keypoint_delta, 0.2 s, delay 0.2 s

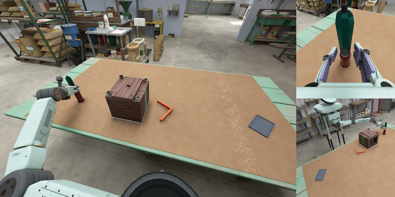R -504 466 593, -20 50 84, 97 0 23, 47. Base. Head 14 43. Camera 593, 0 68 73, 100 0 0

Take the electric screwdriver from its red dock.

R495500517505500502495501499 B500500500 E499500
